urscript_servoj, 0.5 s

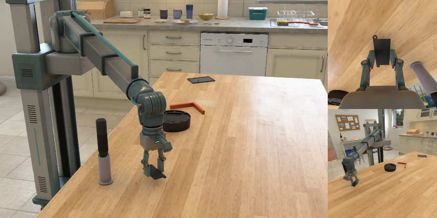R joints 47 81 207 207 0 -81 -3, 638 -633 48, 0 0 -100, -70 -72 0, 39. Torso joints 685. Base. Camera 954 -1681 674, -24 90 -36, 97 25 -2
servoj([0.8231, 1.4107, 0.207, 0.207, 0.0038, -1.4096, -0.0550])
rq_move(152)
set_torso([0.685])
set_base([0.000, 0.000, 0.0000])

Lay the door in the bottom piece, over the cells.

servoj([0.8066, 1.4415, 0.198, 0.198, -0.0029, -1.4463, 0.0536])
rq_move(167)
